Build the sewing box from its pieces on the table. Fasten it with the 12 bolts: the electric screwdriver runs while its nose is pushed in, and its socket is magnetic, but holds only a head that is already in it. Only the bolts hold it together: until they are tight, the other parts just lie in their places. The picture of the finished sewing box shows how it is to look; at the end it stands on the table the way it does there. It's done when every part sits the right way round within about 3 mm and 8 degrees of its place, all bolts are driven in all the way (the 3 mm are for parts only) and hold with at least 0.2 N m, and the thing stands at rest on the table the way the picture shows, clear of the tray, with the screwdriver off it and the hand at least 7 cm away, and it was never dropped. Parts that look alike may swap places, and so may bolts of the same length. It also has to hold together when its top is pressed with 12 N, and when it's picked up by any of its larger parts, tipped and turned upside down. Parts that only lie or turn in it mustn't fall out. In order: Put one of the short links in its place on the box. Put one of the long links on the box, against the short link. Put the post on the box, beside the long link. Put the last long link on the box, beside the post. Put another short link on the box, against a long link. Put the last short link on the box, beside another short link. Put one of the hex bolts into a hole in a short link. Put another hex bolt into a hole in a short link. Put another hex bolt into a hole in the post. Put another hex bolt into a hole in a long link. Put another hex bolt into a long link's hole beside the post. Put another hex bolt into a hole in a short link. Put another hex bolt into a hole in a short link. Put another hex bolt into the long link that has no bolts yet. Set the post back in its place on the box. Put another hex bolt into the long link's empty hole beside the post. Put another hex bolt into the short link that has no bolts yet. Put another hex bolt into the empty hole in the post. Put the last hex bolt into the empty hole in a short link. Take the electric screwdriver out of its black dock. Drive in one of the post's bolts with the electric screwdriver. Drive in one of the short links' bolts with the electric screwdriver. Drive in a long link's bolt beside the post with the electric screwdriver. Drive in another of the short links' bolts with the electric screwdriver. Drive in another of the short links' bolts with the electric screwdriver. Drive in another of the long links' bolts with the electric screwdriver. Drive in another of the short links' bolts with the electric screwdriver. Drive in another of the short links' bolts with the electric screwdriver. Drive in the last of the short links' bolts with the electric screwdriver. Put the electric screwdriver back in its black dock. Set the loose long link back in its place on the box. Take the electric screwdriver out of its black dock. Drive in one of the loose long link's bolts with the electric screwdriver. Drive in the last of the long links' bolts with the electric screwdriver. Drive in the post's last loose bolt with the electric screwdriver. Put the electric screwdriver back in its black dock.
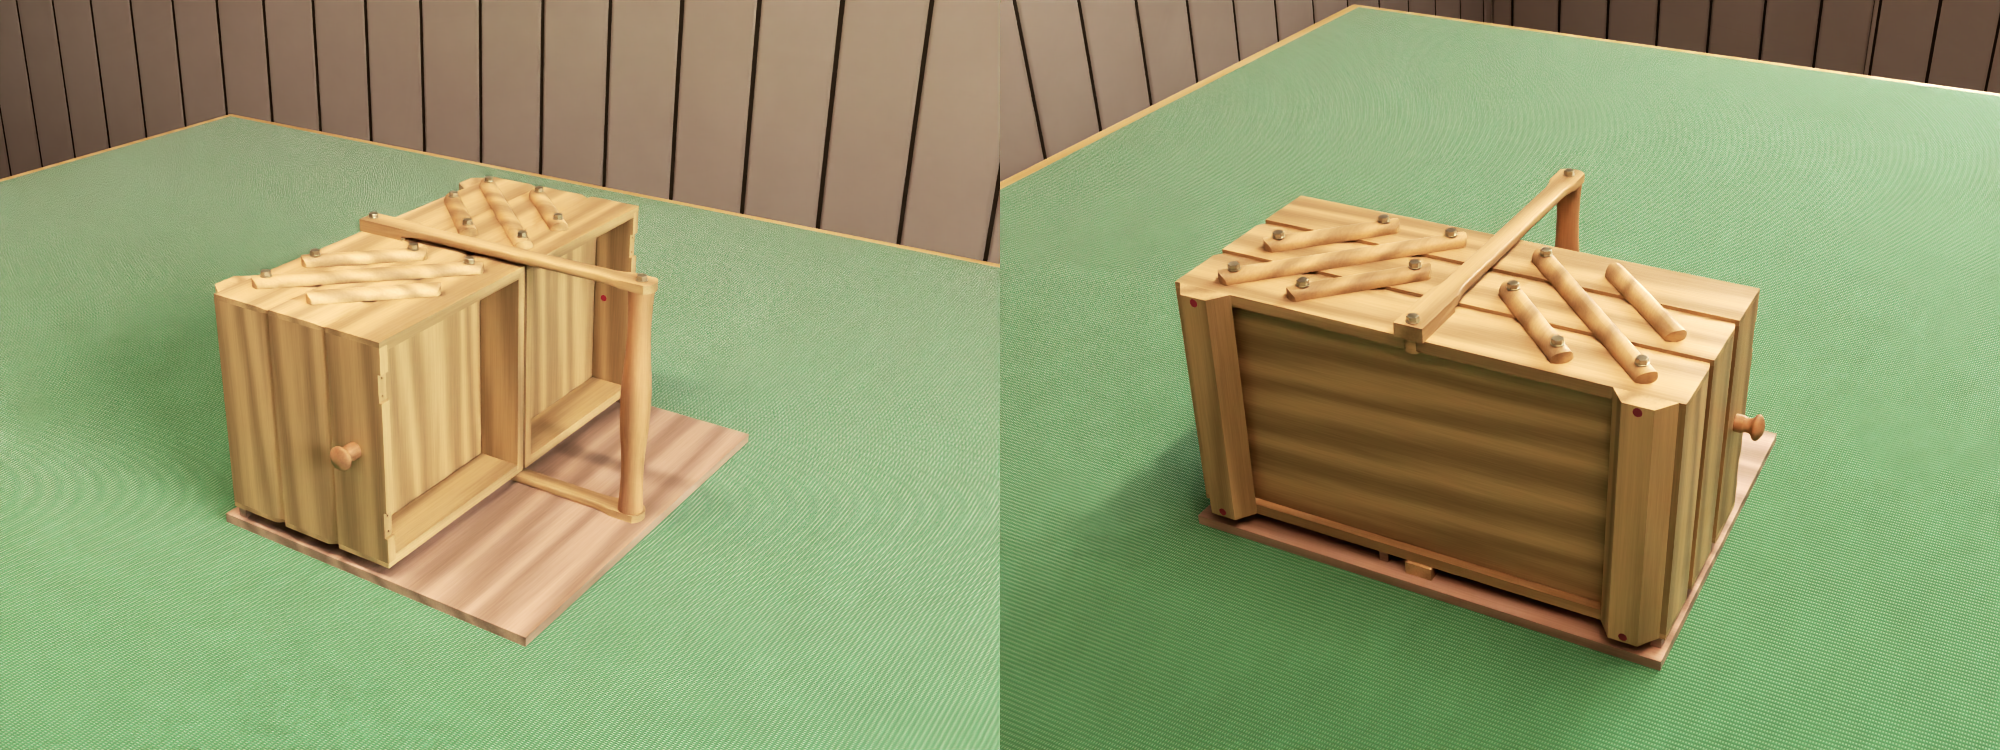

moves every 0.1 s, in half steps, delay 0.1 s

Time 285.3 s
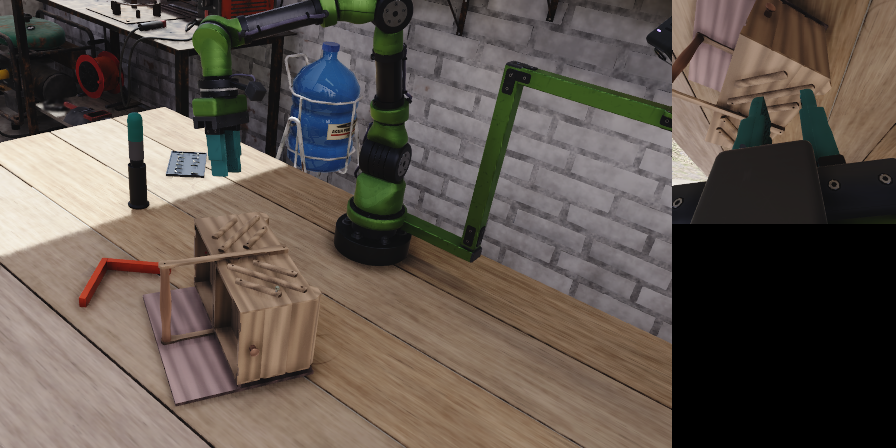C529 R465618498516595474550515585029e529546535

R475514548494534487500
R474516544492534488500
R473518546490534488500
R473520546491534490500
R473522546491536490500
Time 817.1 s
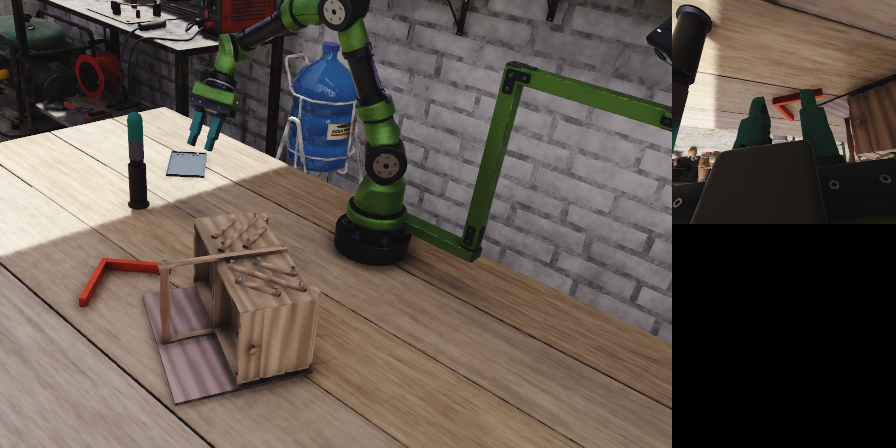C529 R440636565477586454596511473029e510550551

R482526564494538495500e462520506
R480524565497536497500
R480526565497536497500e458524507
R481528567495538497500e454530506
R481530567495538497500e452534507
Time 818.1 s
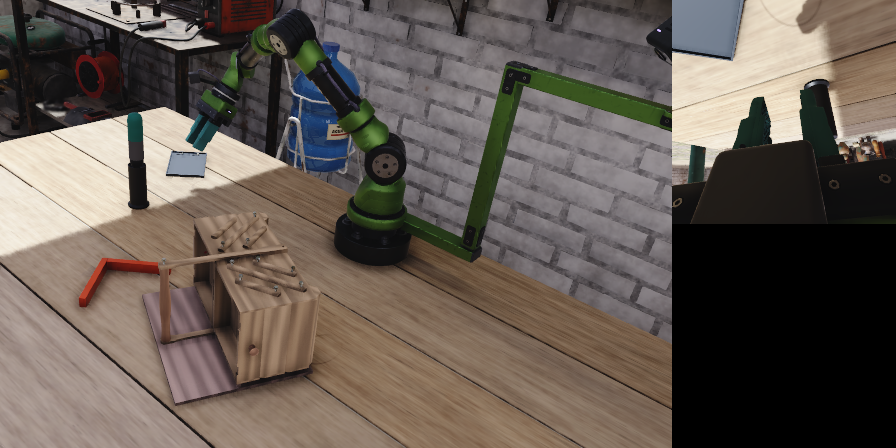C529 R430651601454583470557501418029e486567555

R481534588497538505500e447570519
R479536593497538505500e446584521
R477536593497536505500e454588527
R479536594499534504500e461592531
R483532587500532506500e470592530
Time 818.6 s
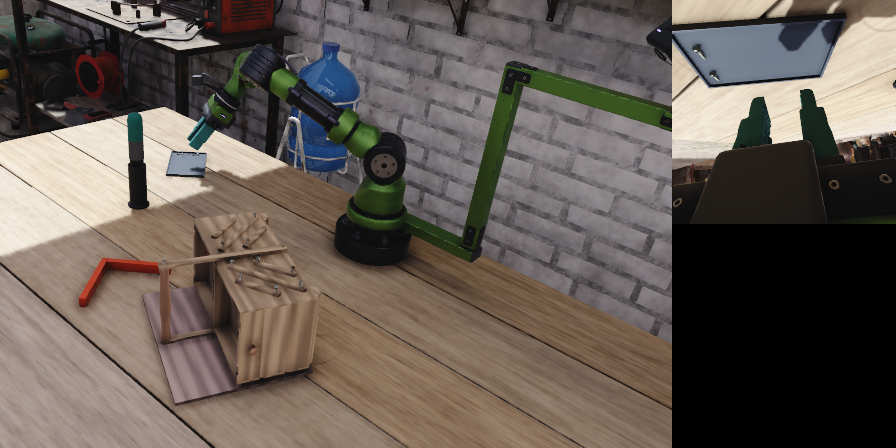C529 R424660626443581484526499403029e473587561

R488528575500526506500e480576529
R490522555499518504500e489556524
R495514537501512504500e495540516
R496508520501508502500
R499502509501504502500
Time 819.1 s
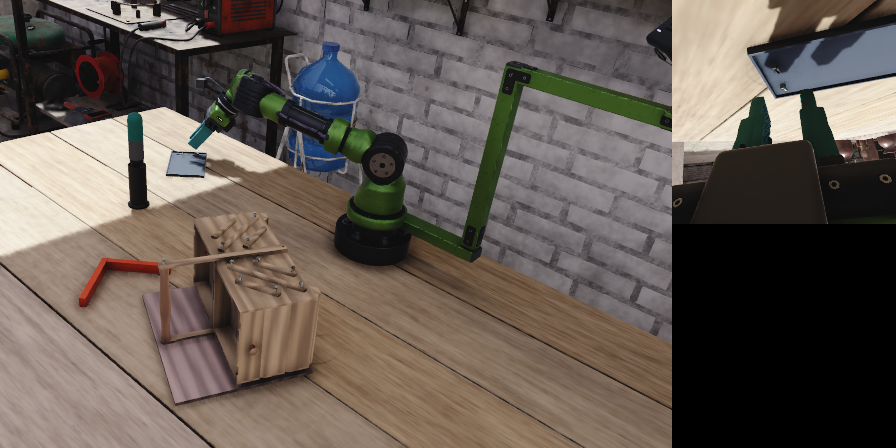C529 R422666641439579495508500400029e468605569

hold
hold
hold
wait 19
R500502500500500500480
R502508499
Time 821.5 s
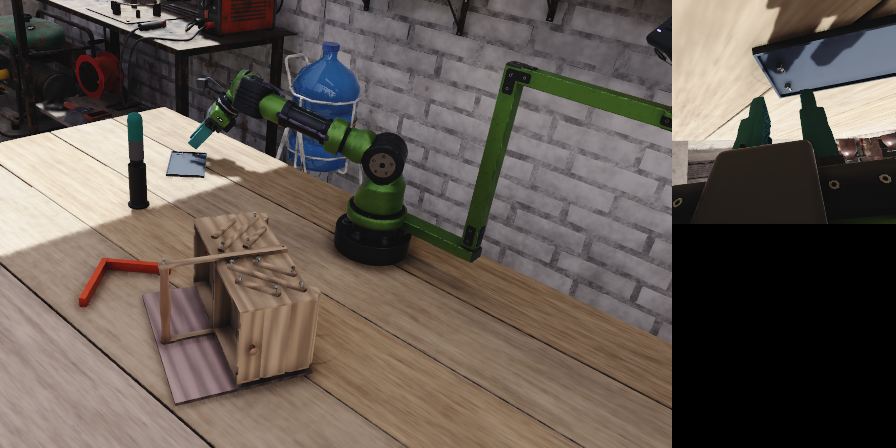C529 R421666642438578495507500400029e468606569

R502514499
R502516499
R504516499
R504514499
R502510499
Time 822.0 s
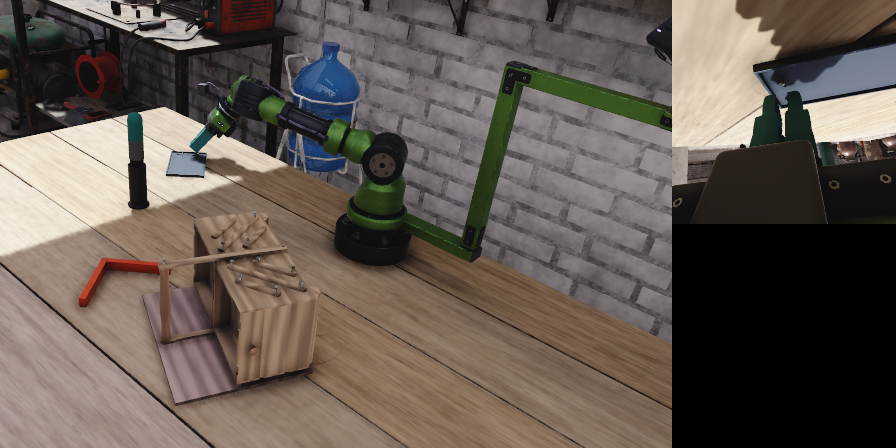C529 R422670641438578495507500400008e468607569

R500508500
R501508497
R501504496
R500502494
R500502494
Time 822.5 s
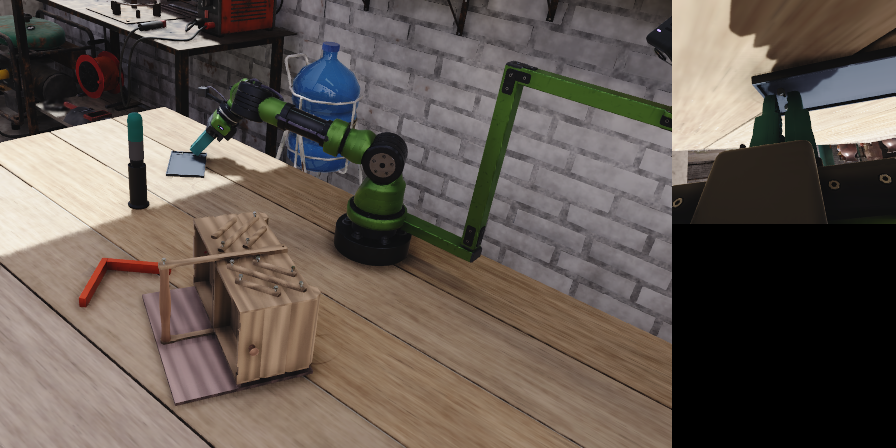C529 R422672641438578495507500400008e468608569

R500502494
R499506498
R500508500
Re497510499
hold
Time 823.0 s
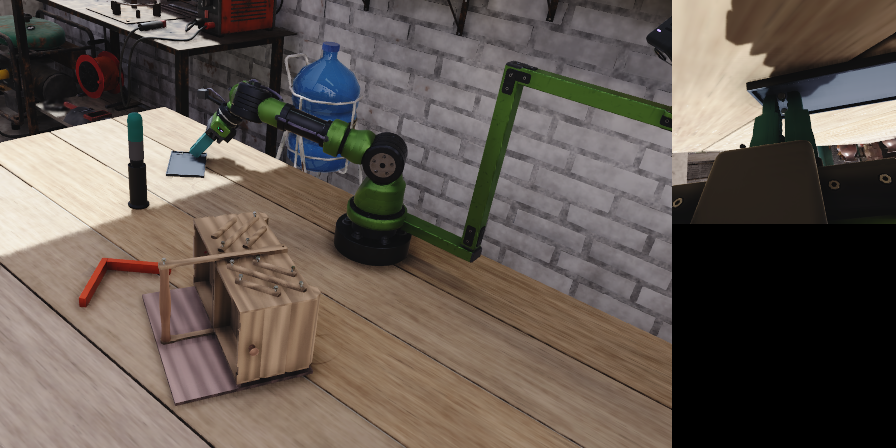C529 R422673640438578495507500400008e467608568

hold
R500502500500500500492
hold
hold
hold
hold
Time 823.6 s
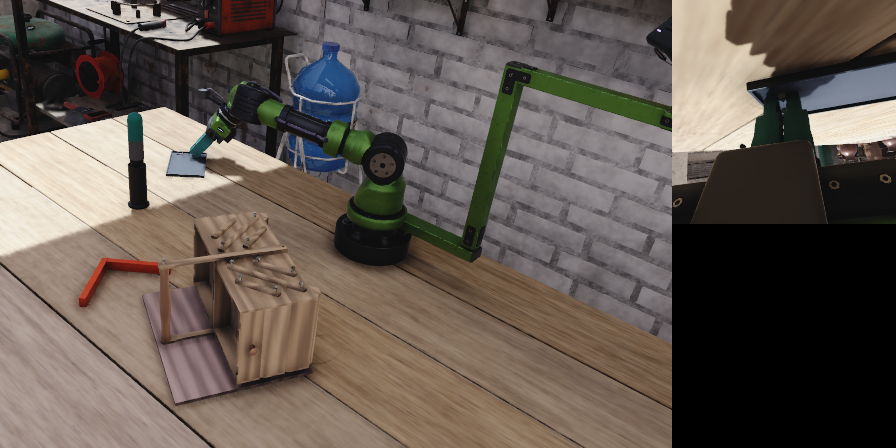C529 R422673640438578495507500400006e467609568

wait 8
R501494497
R501484497
R500480485
R501488468
R500494452
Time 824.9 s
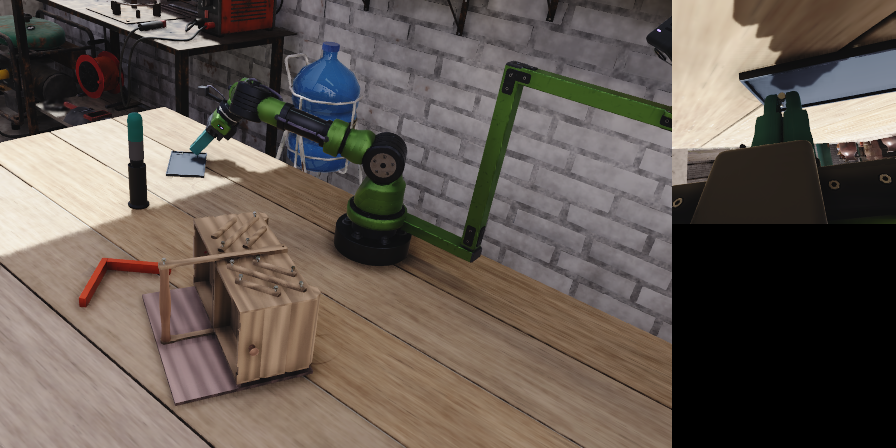C529 R422670637438578495507500400006e467607566

R501498443
R502500445
R501502456e496496459
R500506473499500498500
R498512486
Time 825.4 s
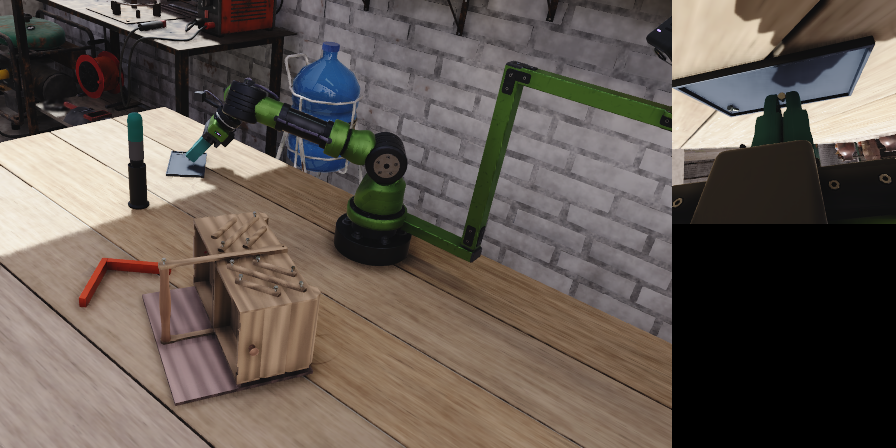C529 R423670625438578496507500400006e466603554

R498514494
R499514498
R500508500
hold
hold
